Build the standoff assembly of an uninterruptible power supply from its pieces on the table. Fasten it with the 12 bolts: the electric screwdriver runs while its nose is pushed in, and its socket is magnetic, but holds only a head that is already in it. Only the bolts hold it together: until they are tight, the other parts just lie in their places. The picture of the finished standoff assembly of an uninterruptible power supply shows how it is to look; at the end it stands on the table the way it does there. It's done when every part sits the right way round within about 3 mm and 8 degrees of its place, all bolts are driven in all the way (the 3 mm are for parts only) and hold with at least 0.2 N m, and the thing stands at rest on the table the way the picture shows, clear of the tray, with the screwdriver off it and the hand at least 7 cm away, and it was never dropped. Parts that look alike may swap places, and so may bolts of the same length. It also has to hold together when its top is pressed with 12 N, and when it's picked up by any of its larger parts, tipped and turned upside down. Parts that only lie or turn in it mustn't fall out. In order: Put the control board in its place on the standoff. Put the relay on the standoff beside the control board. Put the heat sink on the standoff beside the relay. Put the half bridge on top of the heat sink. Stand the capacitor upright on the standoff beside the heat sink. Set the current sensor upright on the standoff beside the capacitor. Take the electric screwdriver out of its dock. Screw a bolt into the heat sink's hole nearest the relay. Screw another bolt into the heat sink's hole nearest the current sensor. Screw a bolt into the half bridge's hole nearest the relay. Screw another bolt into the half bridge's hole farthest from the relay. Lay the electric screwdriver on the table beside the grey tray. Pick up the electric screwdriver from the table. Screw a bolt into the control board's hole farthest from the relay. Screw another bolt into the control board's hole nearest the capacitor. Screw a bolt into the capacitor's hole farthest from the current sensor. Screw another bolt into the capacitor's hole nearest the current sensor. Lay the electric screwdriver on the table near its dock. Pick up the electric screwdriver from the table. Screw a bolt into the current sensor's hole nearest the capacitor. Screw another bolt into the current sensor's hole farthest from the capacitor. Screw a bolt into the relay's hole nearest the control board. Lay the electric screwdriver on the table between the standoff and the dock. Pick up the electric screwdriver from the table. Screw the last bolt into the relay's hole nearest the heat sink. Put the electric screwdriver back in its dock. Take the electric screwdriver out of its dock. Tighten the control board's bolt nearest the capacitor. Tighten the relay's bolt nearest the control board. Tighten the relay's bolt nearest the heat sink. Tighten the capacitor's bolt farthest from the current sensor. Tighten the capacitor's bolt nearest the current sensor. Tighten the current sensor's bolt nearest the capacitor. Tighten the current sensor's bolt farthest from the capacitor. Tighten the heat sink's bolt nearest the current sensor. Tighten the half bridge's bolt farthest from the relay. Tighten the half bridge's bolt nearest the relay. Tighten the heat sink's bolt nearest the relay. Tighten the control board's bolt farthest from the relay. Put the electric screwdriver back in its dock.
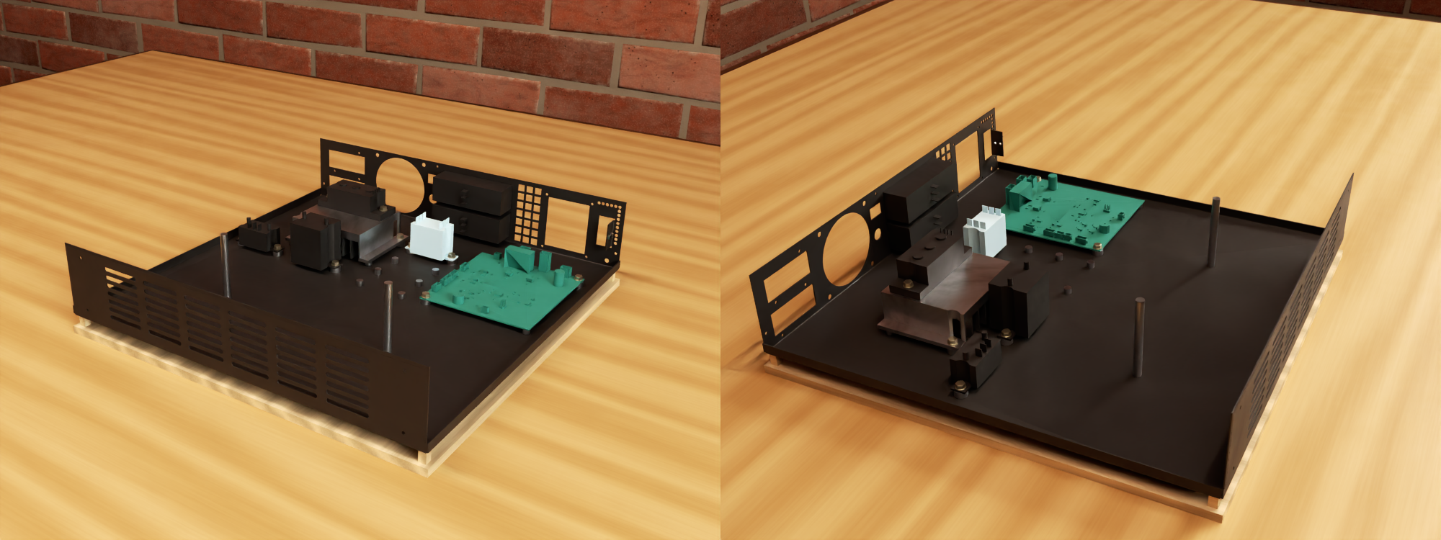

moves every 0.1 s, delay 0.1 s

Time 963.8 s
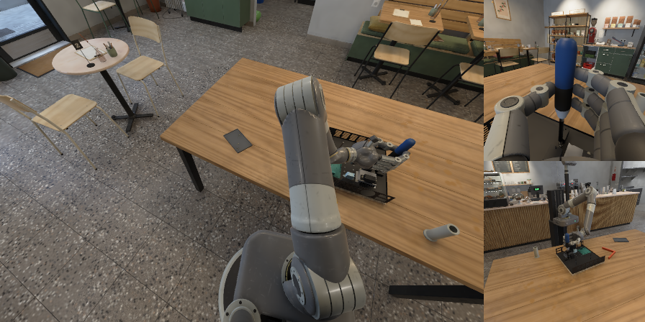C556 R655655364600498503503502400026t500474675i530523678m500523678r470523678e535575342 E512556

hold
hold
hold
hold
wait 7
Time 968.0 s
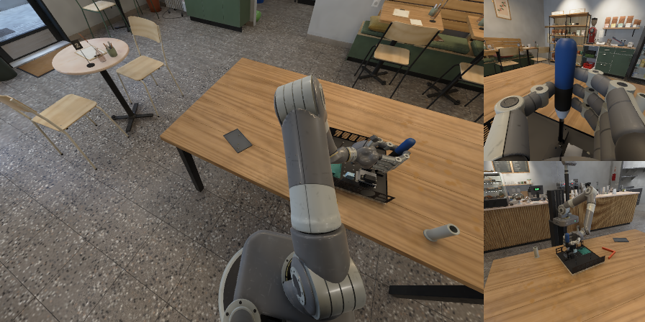C556 R655655364600499503503502400026t500473675i530523678m500523678r470523678e534574341 E512556

hold
R500501500
hold
hold
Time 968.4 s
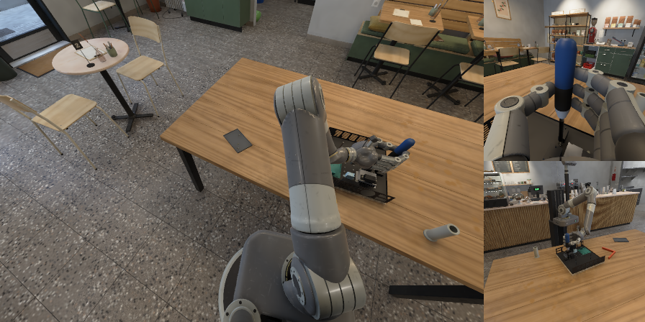C556 R655655364600499503503502400026t500473675i530523678m500523678r470523678e534575342 E512556

hold
hold
R500500500
hold
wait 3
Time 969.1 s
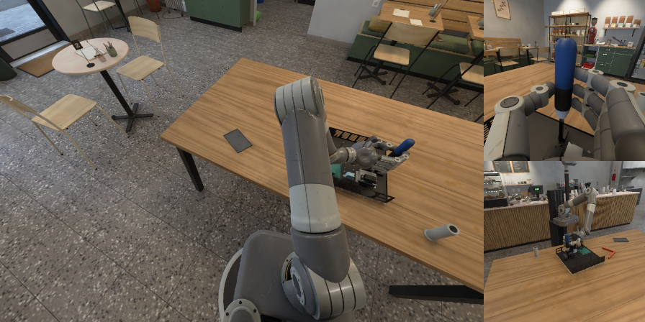C556 R655656364600499503503502400026t500473675i530523678m500523678r470523678e534575342 E512556

hold
hold
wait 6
R499501499
hold
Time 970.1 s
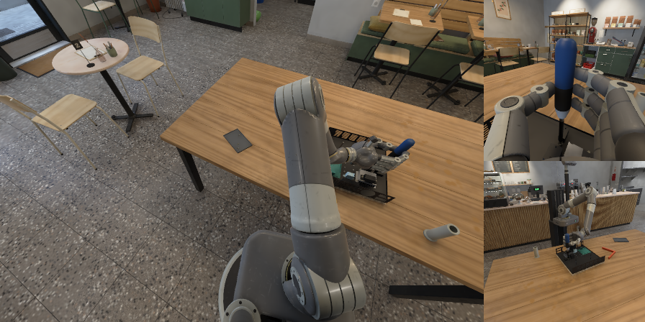C556 R655656364600499503503502400026t500473675i530523678m500523678r470523678e534575342 E512556

R499502499
R500502500
R501502500
hold
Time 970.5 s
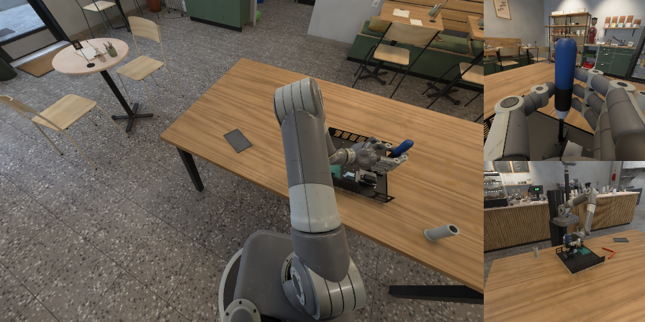C556 R655657364600499503503502400026t500473675i530523678m500523678r470523678e534576342 E512556

Ri500487495
hold
hold
Rt500523491
R500501500
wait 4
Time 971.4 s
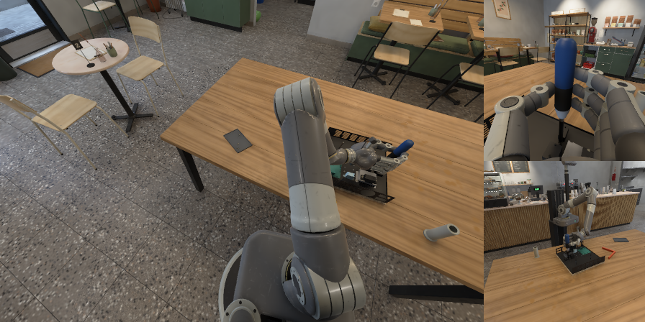C556 R655657364600499503503502400026t500473675i530523678m500523678r470522677e534576342 E512556

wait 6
R500500500
R500498500
R500498499
R501498499
hold
R500500500
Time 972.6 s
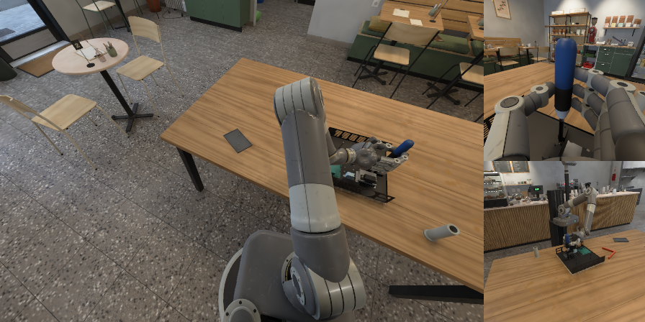C556 R655656364600499503503502400026t500473675i530523677m500523678r470522678e534575342 E512556

hold
R500501500
R500501500
hold
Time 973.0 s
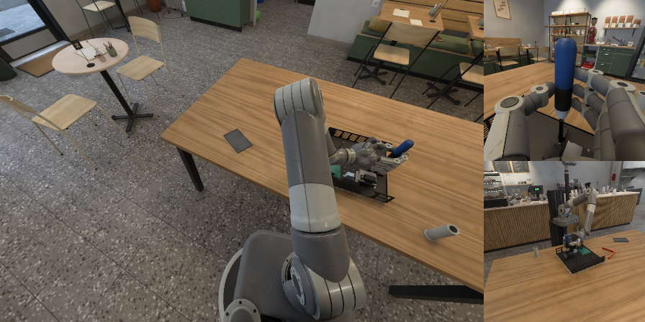C556 R655657364600499503503502400026t500473675i530523677m500523678r470522678e534576342 E512556

hold
hold
hold
hold
hold
Ri500487496
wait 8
R500499500
R500497500
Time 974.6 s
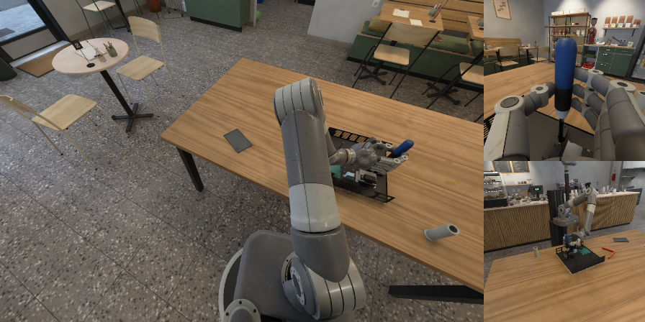C556 R655657364600499503503502400026t500473675i530523678m500523678r470522678e534576342 E512556

hold
hold
R500500500
R500501500
